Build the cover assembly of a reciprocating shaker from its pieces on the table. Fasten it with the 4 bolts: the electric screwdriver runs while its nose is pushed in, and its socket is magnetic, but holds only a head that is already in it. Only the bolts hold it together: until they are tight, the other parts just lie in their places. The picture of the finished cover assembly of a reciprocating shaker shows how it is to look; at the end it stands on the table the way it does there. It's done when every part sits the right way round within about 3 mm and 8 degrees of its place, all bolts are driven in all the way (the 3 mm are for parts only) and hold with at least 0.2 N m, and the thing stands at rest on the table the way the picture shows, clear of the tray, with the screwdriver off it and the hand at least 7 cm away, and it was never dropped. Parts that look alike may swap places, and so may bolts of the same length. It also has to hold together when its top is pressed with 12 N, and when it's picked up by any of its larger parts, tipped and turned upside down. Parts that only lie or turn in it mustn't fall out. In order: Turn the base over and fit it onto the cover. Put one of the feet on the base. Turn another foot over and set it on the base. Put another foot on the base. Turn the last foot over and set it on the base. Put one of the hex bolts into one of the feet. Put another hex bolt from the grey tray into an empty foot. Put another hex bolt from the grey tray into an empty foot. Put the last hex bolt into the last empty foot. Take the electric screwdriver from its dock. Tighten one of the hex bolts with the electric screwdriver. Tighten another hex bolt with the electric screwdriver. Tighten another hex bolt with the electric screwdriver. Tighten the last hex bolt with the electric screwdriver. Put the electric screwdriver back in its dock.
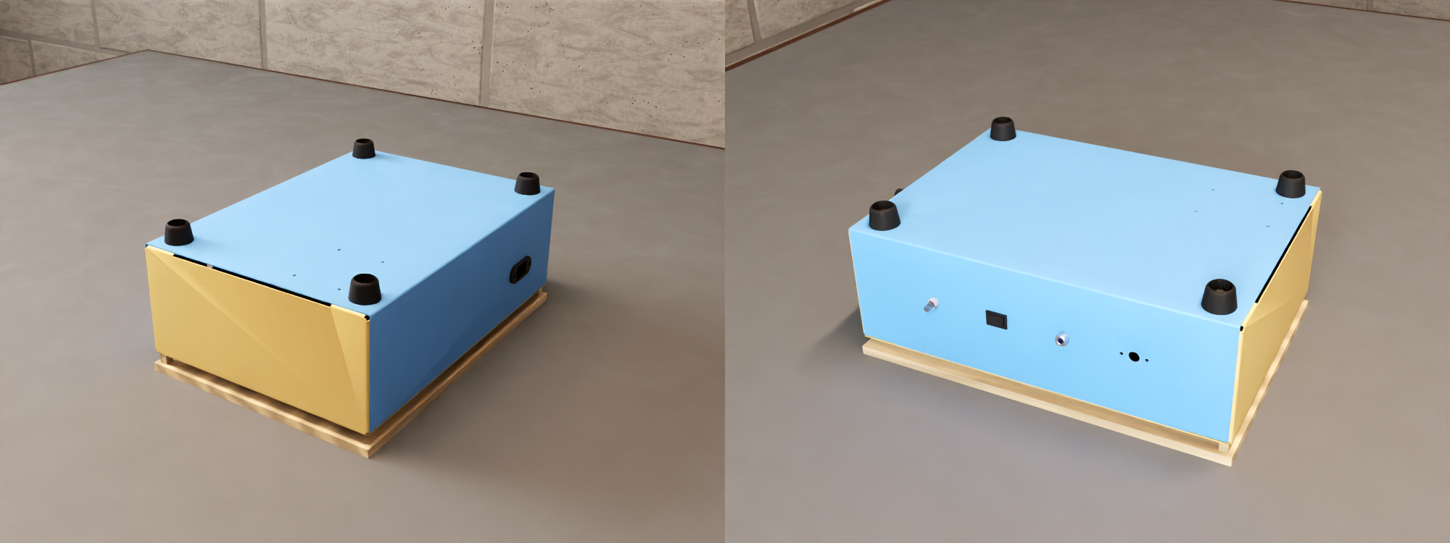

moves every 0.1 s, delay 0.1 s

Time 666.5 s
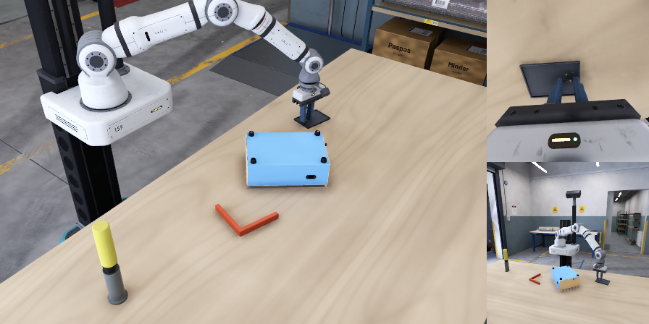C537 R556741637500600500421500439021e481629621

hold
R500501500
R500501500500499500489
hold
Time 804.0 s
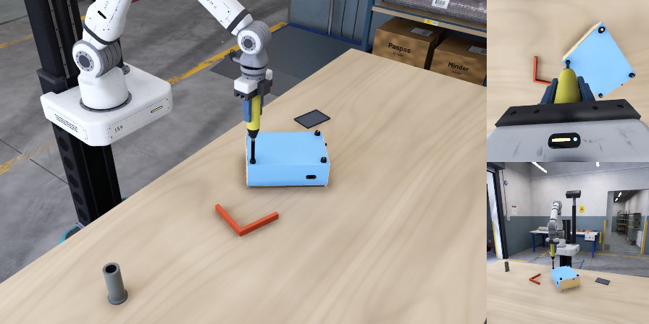C537 R506680545500600500562501578038e434572578

R496464529
R497469537
R497476542
R499483546
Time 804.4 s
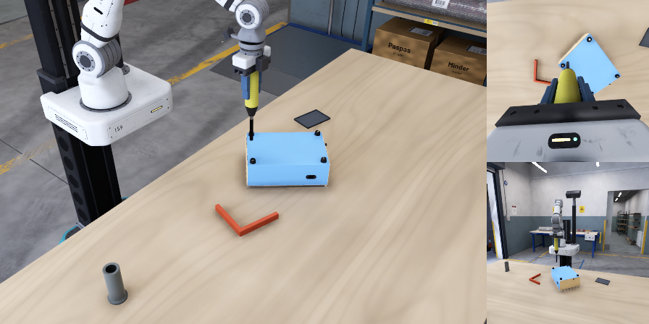C537 R505667556500600499562501578038e427566585

R501490547
R501499542
R500506533
R500509521
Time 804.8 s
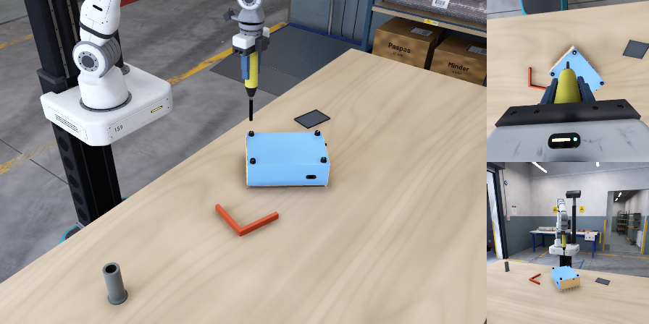C537 R505663572500600499562501578038e423564592

R500510512
R500506506
R500502502
R500500501
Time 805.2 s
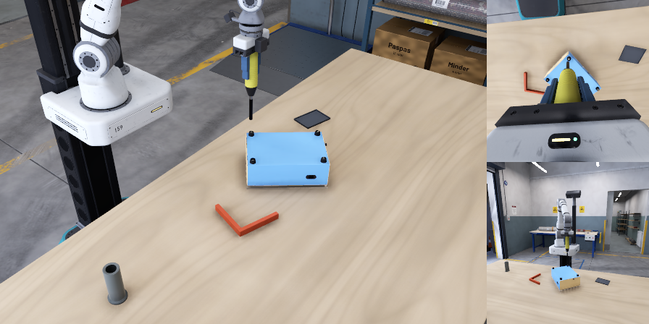C537 R505667581499600500562501578038e424564594

hold
R500499501
hold
hold
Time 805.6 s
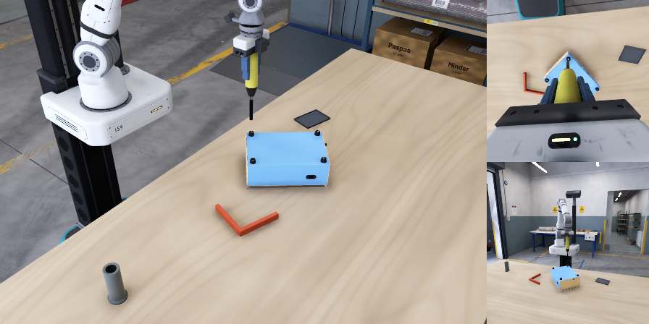C537 R505667581500600500562501578038e424564594

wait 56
R500503500
R500509501
R500516501
R501521501
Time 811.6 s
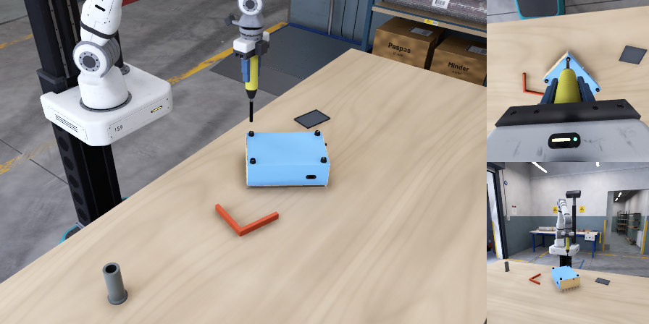C537 R505670581500600500562501578038e425565594

R500519501
R500514502
R499508501
R499505500
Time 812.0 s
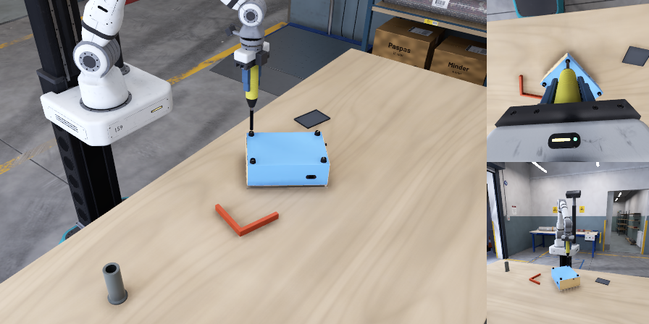C537 R505678582500600500562501579038e429566594

R500502499
hold
R499499500
R499499499
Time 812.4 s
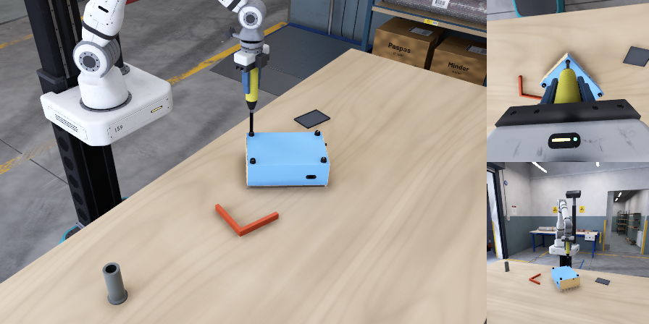C537 R505679582500600500562501578038e430567593

hold
R499499499
R499499499
R498500499
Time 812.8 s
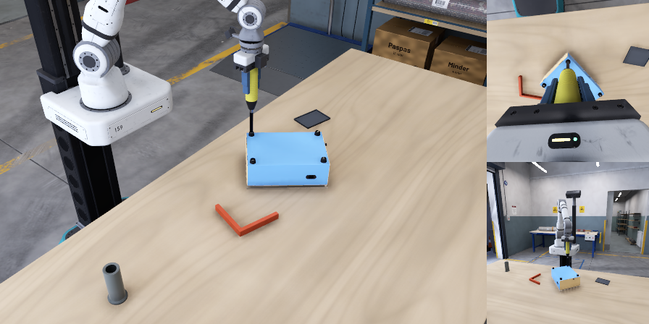C537 R505679581500600500562500578038e430567593

R499499499
hold
R500499500
R501499500
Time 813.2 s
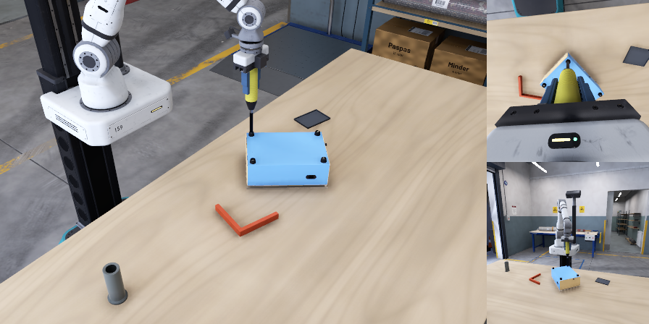C537 R505679581500600500562500579038e429567593

R500499501
hold
R499499501
R498499501
